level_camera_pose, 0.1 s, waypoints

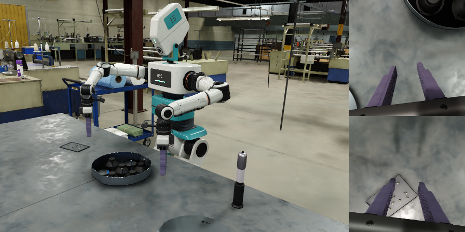R -484 551 1560, 0 100 0, 25 0 -97, 50. L -34 551 1114, 0 100 -1, 3 1 100, 45. Base. Camera 1409, 1 27 96, 100 -3 0
R379638640500600500525500403050 L492638529500600499503501600045 B500500500

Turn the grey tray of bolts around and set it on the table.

R378638640500600500522500402066 L492638529500600499504501600045
